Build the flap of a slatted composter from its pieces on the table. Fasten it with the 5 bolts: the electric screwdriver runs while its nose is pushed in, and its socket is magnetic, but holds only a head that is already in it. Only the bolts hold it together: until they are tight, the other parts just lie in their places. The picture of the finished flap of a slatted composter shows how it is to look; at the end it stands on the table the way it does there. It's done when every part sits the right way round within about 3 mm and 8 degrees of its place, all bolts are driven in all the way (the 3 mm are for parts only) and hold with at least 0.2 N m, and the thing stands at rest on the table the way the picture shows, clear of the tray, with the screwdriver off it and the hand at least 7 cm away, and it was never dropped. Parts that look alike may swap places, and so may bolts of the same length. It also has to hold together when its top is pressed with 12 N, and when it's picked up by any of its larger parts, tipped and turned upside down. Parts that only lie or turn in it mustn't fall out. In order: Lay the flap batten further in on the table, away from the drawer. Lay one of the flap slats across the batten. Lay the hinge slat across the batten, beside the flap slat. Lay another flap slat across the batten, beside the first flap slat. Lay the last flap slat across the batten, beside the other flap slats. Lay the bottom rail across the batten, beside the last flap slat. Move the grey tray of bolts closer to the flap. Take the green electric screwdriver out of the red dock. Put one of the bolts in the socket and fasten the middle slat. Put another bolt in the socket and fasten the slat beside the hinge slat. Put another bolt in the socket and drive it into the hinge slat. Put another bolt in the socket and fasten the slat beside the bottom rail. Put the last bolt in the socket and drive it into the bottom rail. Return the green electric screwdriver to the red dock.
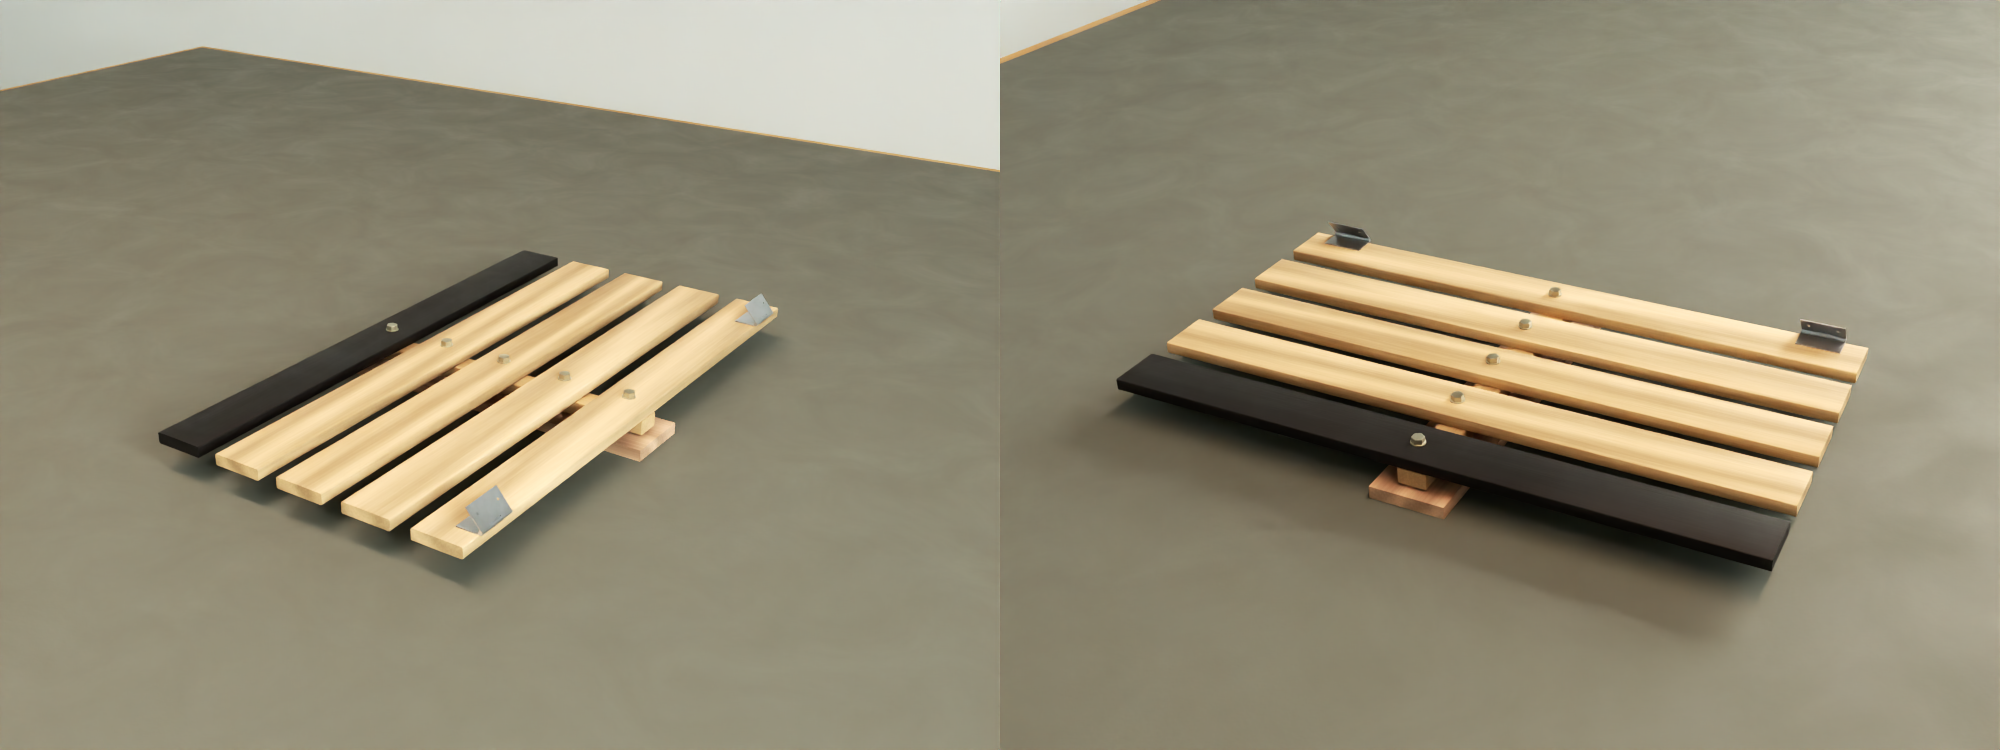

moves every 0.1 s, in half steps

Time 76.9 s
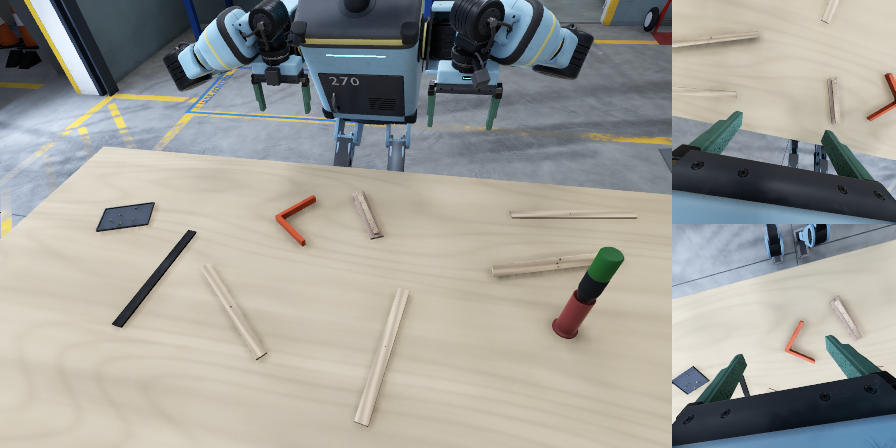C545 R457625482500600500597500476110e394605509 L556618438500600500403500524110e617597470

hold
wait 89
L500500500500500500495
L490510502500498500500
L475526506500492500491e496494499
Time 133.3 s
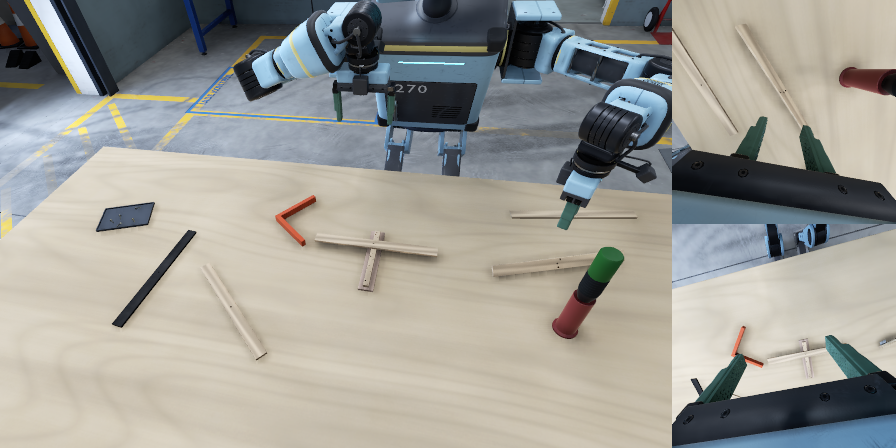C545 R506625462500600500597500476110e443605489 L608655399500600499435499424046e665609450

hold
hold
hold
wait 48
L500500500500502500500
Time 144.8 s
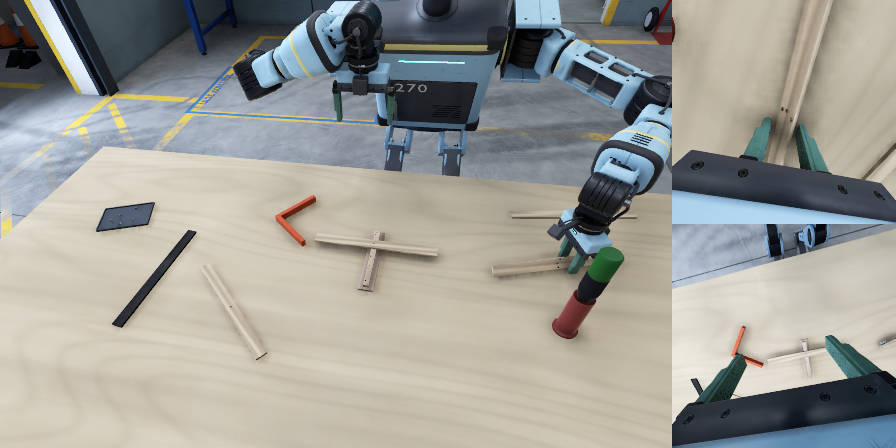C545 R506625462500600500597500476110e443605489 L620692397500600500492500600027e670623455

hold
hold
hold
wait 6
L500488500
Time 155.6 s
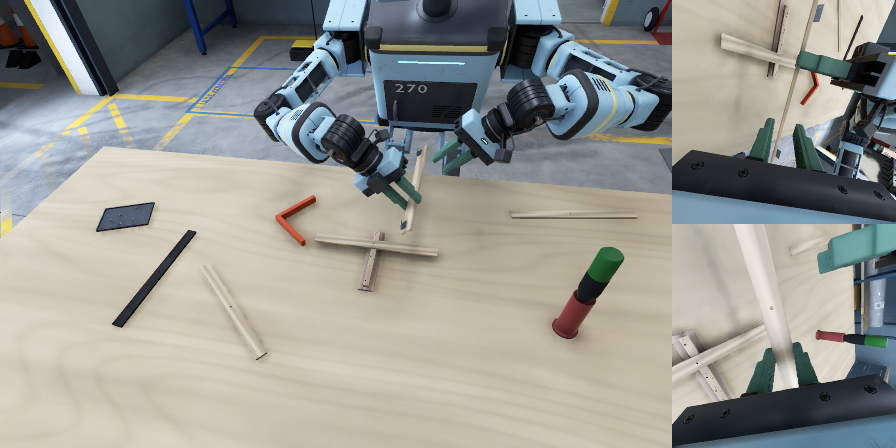C545 R529652415565573479569432477025e450632486 L548639434433573516430431518027e657616445

R465524510508542521500 L570486494494500479500
R456532516512554524500 L592482492493500473500
R452534516517560526500 L602480491493500471500
R450536519520560523500 L602480491493500469505e539464526
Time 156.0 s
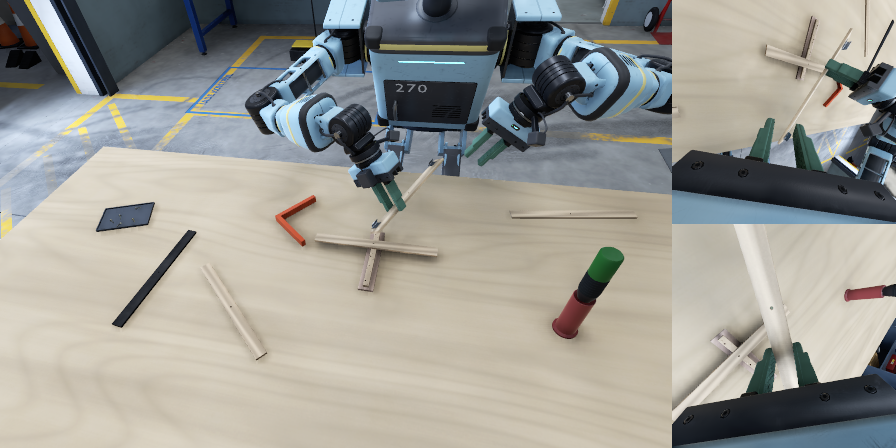C545 R520658418540585466564448444025e445628490 L567636432449585512418447521027e665610450

R449538521524562522500 L602482493493500469500
R447536523524562520500 L603482495493500469504
R450538527527562516500 L605486496493502469500
R452534526529562513500 L607480494493502469503
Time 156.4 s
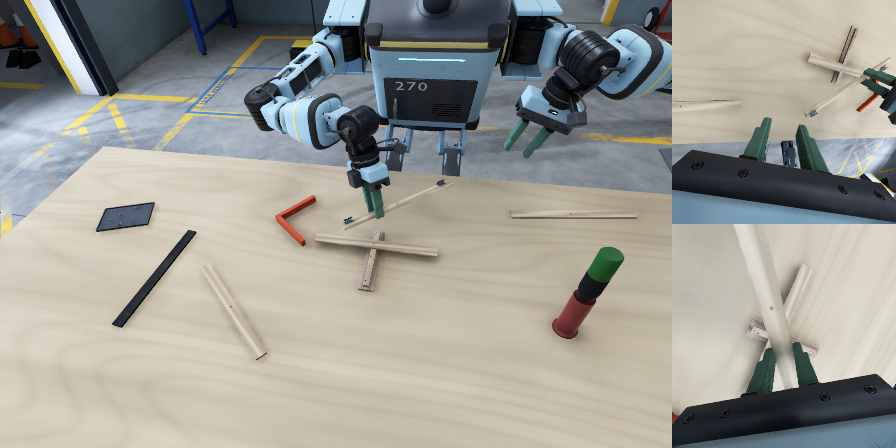C545 R509666423513595471536468412025e444626490 L590632431469595507408468524038e673604456

R452536528530560509500e502500489 L604478490493500469500
R452536530530560507500 L604476488493500469503e527478526
R452536530531560503500e500510500 L600478491493500469500
R460532525528556499500 L590478493493500473500e523480527
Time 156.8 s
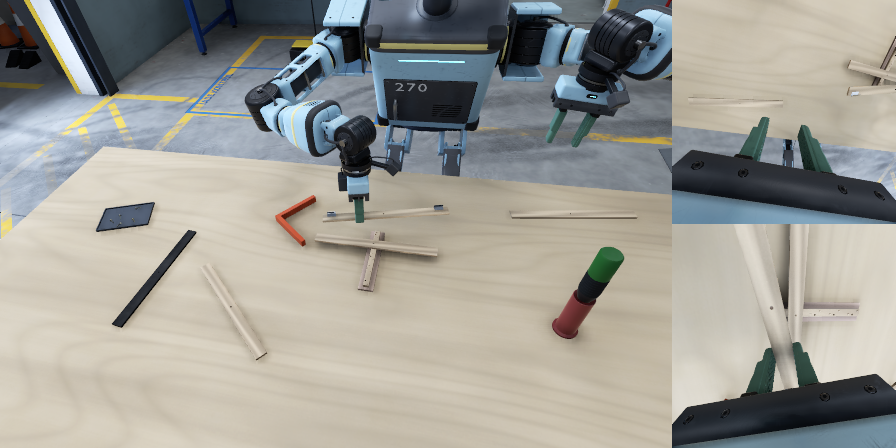C545 R499674430500600491495491401025e445626489 L611627429490599502404490524041e679600462

R470554523524544498500 L570490496496500476500
R484548511514528498500 L548484496495500485500
R493552507508514499500 L526496498499500492500
R498540502
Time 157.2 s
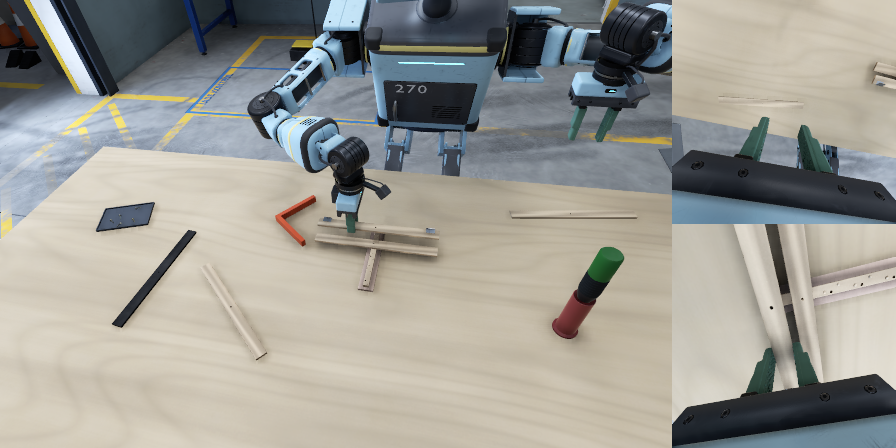C545 R496684432500600501476501403025e445632490 L620625428499600499403499525041e682599465

R500524502 L502500500
L500500500
hold
hold
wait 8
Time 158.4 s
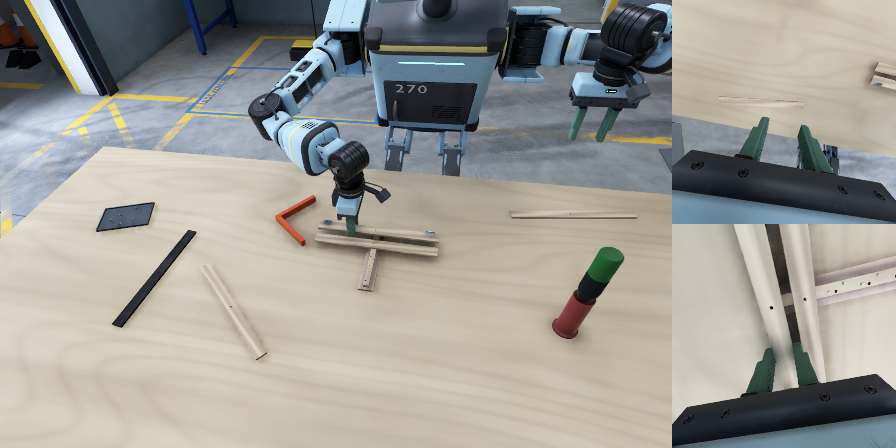C545 R496686432500600500476500403025e445634491 L620625428499600499403500525041e682599465

R500502500500502500500
R498504500500504500500
R498506500500504500500
R500508500
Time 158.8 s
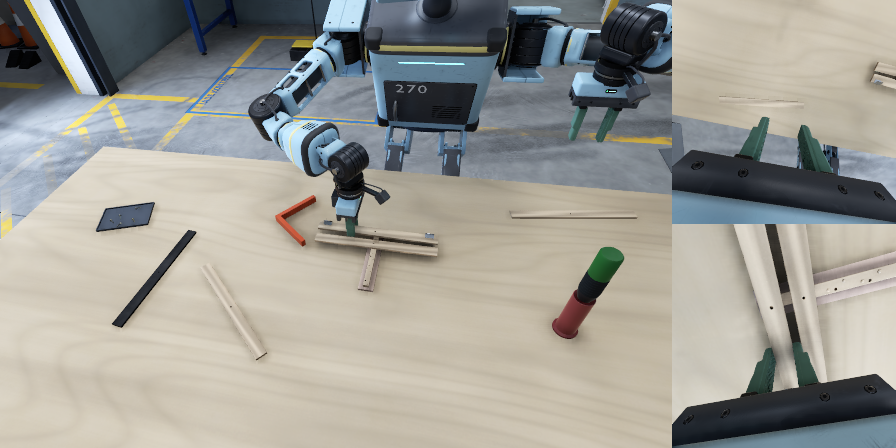C545 R495687432500600500474500403025e445634491 L620625428499600499403500525041e682599465

R500508500
R500508500
R500506500
R500500500
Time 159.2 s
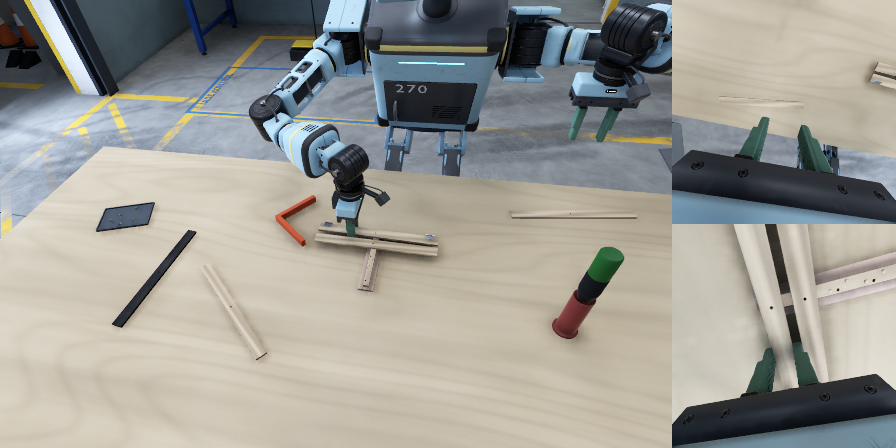C545 R496689432500600500474500403025e445635491 L620625428499600499403500525041e682599465

hold
hold
hold
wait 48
R500500500500500500514
